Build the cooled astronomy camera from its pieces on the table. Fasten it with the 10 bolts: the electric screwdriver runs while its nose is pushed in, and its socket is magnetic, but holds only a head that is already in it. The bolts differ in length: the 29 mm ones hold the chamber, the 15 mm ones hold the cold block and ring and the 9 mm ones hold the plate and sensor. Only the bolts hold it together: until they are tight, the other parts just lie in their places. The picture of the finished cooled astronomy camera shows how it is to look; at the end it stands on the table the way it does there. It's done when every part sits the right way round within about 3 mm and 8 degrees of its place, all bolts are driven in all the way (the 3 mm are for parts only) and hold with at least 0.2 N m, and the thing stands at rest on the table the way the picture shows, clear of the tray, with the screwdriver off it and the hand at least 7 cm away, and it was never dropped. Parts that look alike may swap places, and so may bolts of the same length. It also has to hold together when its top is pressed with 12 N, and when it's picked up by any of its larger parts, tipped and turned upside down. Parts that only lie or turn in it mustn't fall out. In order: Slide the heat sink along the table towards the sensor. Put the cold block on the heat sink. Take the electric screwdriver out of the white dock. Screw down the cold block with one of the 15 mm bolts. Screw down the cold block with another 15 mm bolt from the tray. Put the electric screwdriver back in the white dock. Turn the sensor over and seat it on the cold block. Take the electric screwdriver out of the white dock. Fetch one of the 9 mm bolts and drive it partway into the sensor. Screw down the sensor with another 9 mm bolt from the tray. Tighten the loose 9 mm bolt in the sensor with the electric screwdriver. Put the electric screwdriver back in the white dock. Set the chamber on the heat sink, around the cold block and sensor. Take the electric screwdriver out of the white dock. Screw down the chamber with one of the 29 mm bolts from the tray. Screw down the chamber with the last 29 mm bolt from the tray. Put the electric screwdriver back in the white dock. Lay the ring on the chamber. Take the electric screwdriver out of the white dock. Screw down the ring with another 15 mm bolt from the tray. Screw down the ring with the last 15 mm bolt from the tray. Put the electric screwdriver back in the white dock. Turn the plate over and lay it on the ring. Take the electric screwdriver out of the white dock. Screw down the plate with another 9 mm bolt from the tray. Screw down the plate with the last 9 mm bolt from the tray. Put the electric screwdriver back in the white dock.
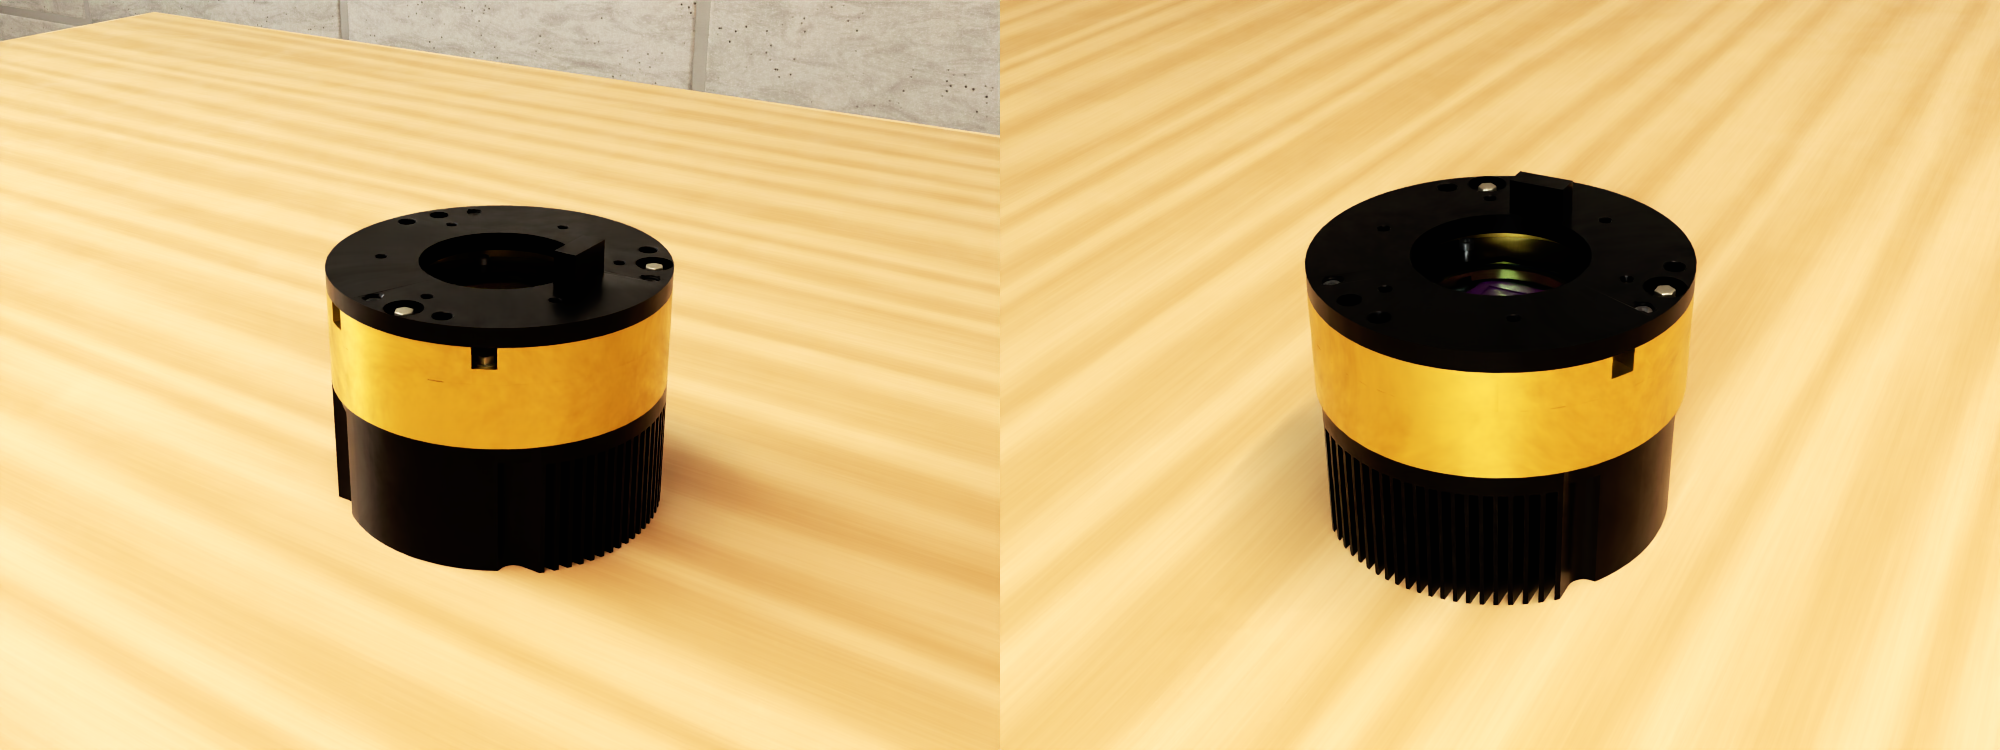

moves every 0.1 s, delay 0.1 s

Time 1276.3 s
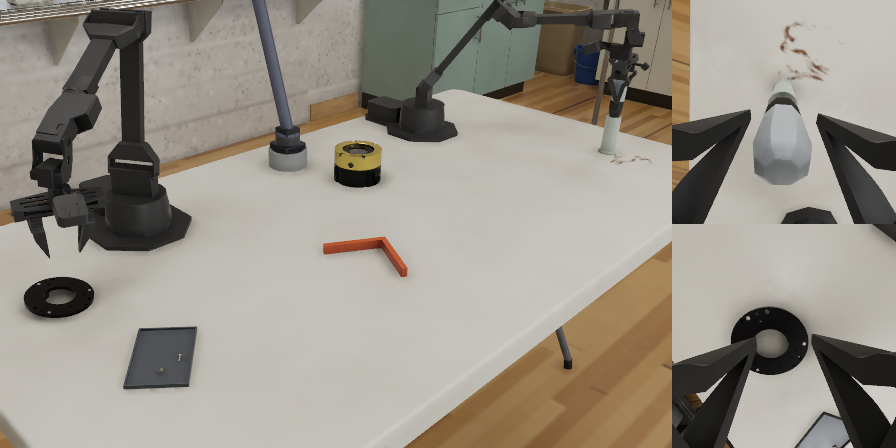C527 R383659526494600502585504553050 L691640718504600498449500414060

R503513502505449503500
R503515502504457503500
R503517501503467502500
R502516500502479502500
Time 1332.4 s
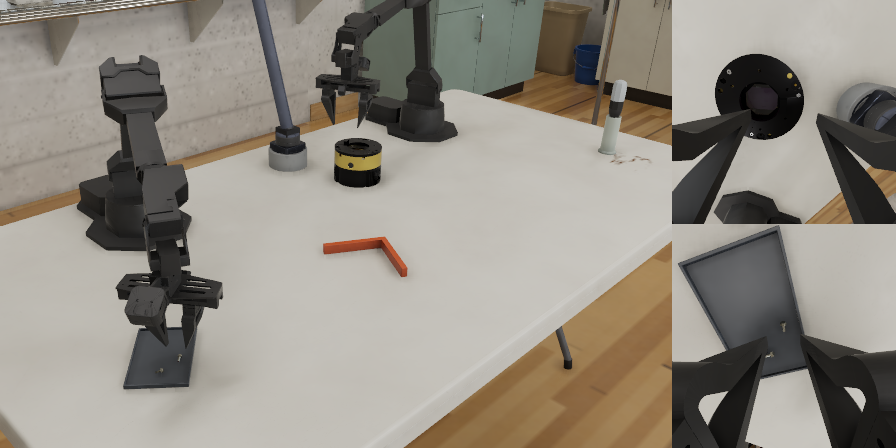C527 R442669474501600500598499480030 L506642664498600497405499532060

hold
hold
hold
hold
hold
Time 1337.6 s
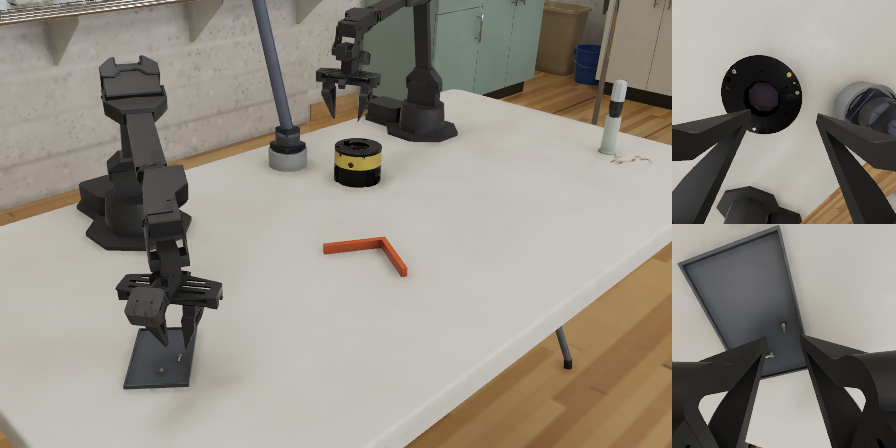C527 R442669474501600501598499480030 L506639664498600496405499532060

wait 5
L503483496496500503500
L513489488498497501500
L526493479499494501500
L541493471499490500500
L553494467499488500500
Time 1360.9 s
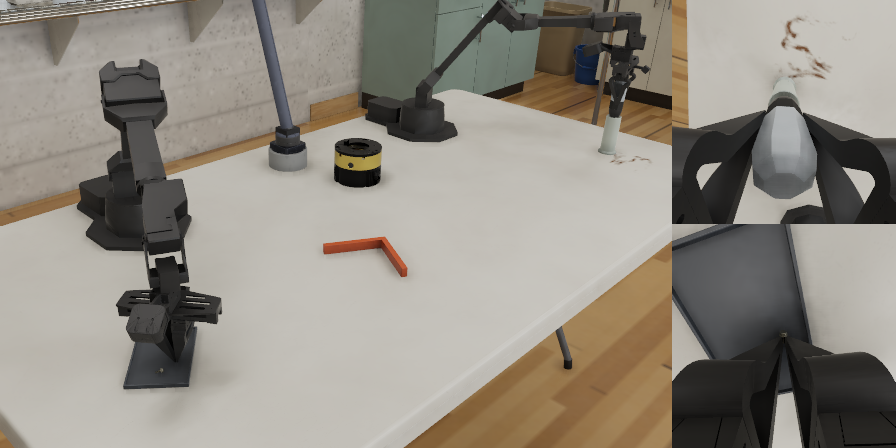C527 R441676475502600501598498482002 L691641718501600500449500414033

R515451497493501496500 L500455499497501495500
R528454501493502494500 L497440501497501492500
R543459506494503492500 L494427504496501489500
R557466513495504490500 L490419504496501487500
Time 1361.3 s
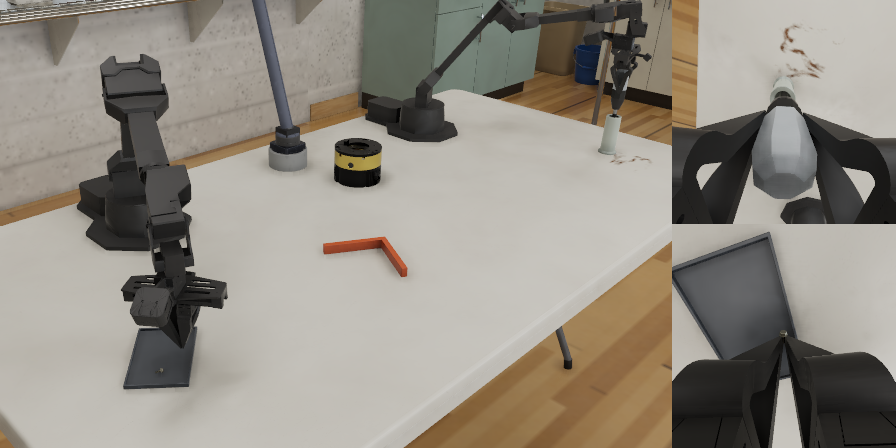C527 R445669476504600500598496480002 L691632718503600498449500414033

R565472521497504489500 L485414502495502485500
R568474525497504488500 L481417495494504484500
R566474528498504488500 L479426486494508485500
R565474532499505488500 L476442471494514487500
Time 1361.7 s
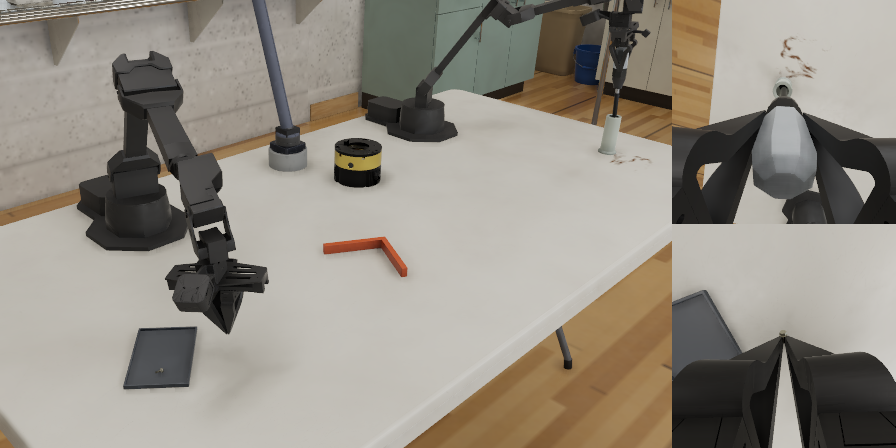C527 R464667483513599501596488474002 L689617718510599495447501415033

R565474536500505488500 L474456459494519489500
R566473538501505488500 L472467449494523490500
R566473540501505488500 L470474444494525491500
R565472542502505488500 L466477443494525491500
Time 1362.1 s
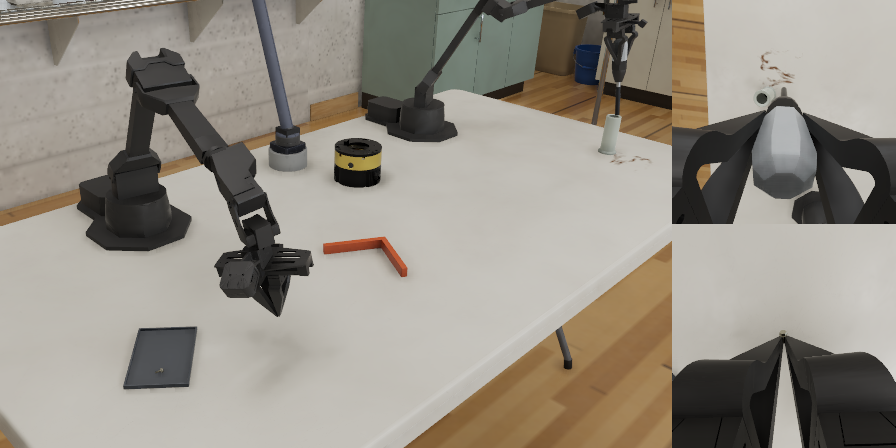C527 R483666495522598504592481467002 L683612705514598489432502427033

R564472544503506488500 L462477444493526491500
R560471545503505488500 L459475446493526491500
R556470545504505489500 L457475448493526491500
R553470549504505489500 L456474450492525492500
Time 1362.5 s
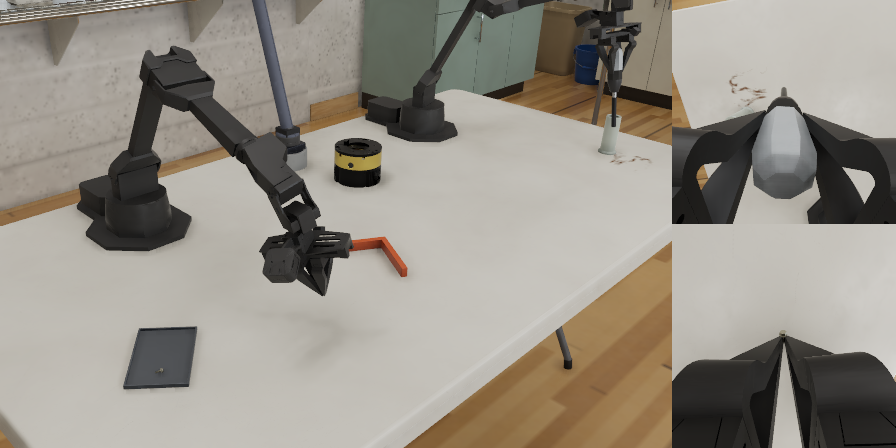C527 R500664509530595509588476459002 L674613688513597482414501449033

R551469553505505489500 L455473452492525492500
R550468558506505489500 L453473453491524492500
R546469561508505490500 L451474454491524492500
R542469561508505491500 L449475455491524492500
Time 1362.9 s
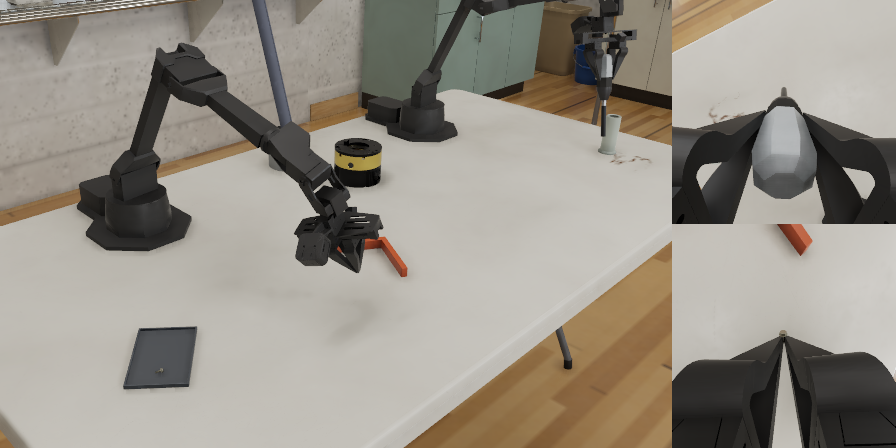C527 R515662526537592516584475452002 L662614672509596474404502473033

R539470559508505491500 L448475456491525492500
R537469561509505491500 L448475460491524493500
R536469564510505492500 L447474463490522493500
R534468567511505493500 L446474465490522494500
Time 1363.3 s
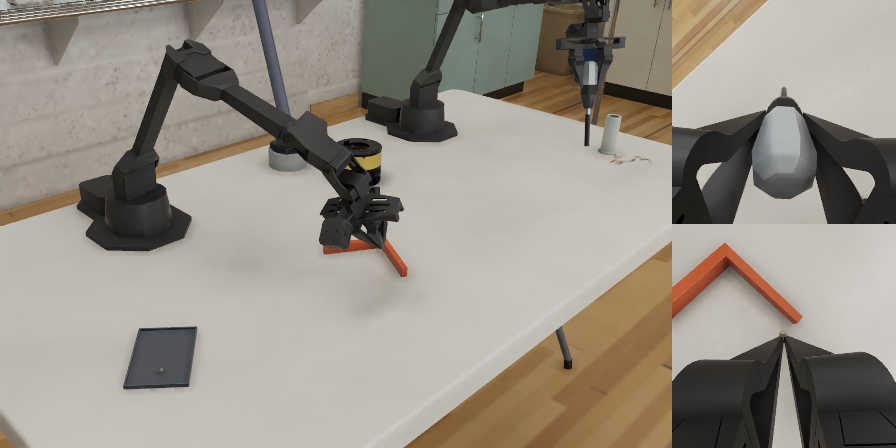C527 R526660544542588524579477444002 L647615658505595468400505499033

R532467570511505493500 L444473466489522494500
R529466572512505493500 L442473467489523494500
R525466573512505494500 L440472470489523494500
R522465572512505495500 L439472473489523494500
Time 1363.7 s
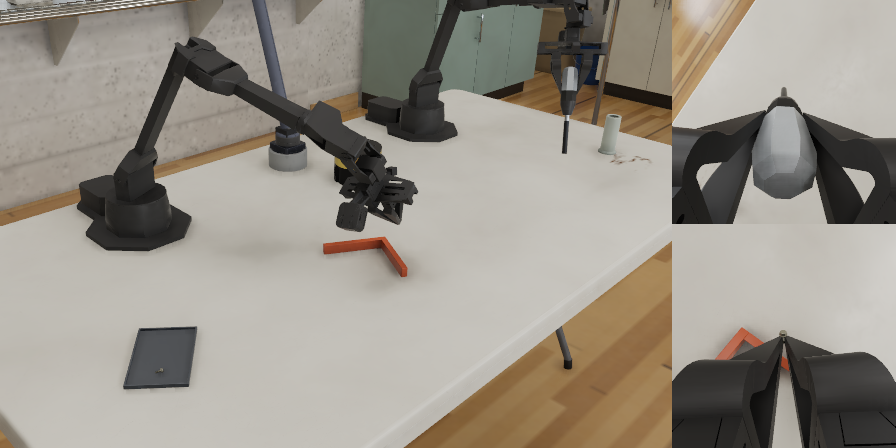C527 R535657566545583533575485436002 L632615646499593463403508522033

R519465569512504495500 L439473476488523494500
R516464568513504496500 L438474479488522494500
R514463567513504496500 L436475481488522495500
R511463564512504497500 L434475484488522495500
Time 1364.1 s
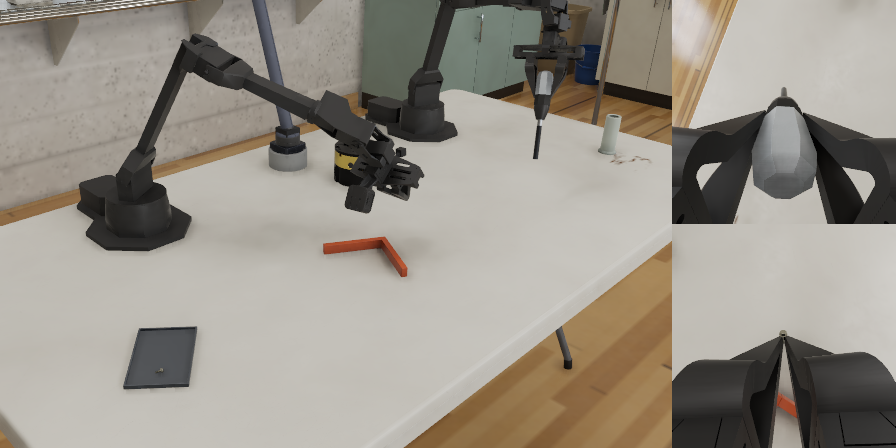C527 R540654587546578542572495431002 L615616637492591458411513545033

R508462559510503496500 L433475486487522496500
R505463549 L433474488487522496500
R502464539503501495500 L432473490487522497500
R500466528 L432474492487522497500
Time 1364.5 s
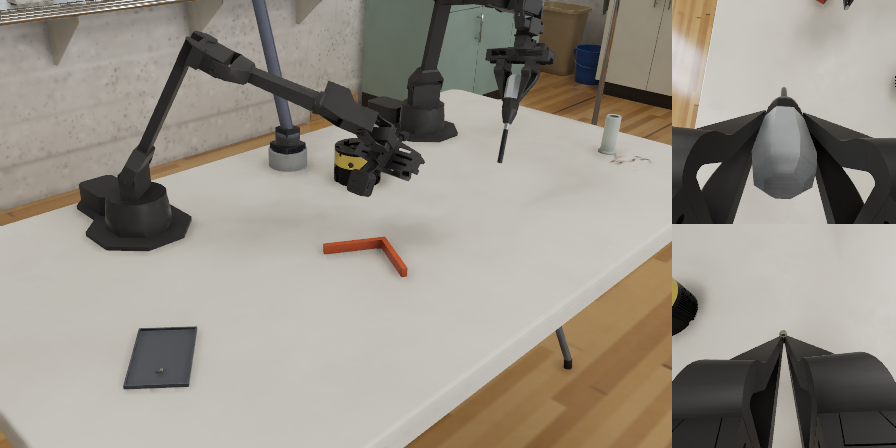C527 R542651604546574549569504428002 L595616632484588455425518564033

R498469519501500495500 L433474495487521497500
R498471511 L433474499486521497500
L433474502486521498500
L432474505486521498500
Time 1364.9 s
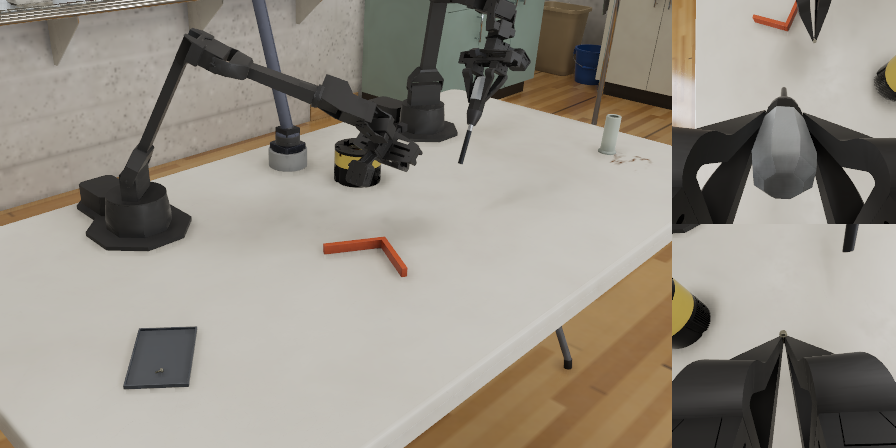C527 R541649610546574550570505428002 L576617629475585454442525578033

R501475502 L433474507487520499500
L437475510487518499500
L444475511487517499500
L456476511488513500500
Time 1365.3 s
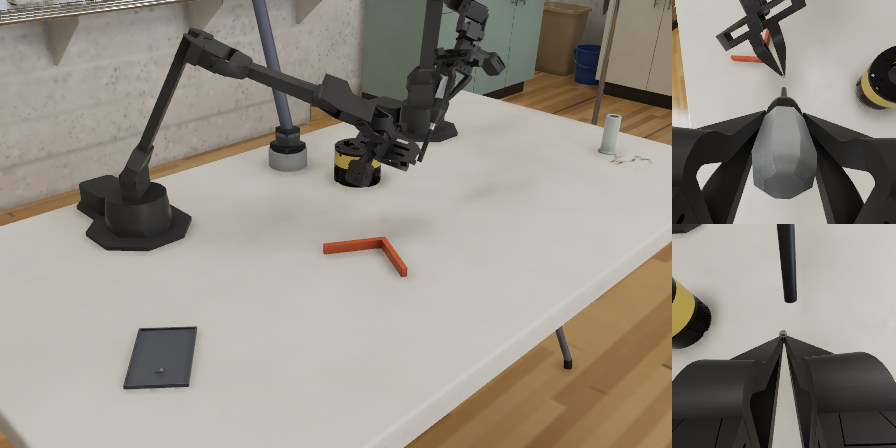C527 R541649610546574550570505428002 L556617629466582454460532586033

L469476510490510500500
L481476508
hold
hold
